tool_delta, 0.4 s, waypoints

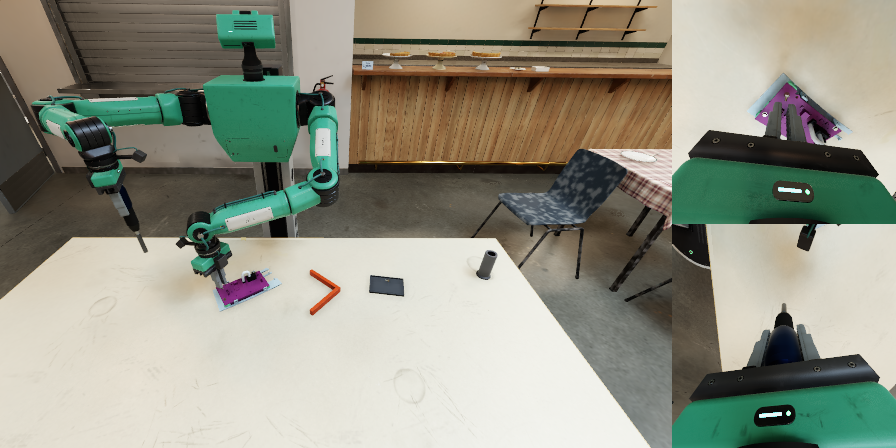R -585 451 733, 3 100 1, 37 0 -93, 37. L -355 700 694, 8 100 -3, 43 -1 90, 8. Base. Camera 1510, 1 56 83, 100 -1 0

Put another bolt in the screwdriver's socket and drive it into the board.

R500500499500500500463 L500501507500500495501 B500500500
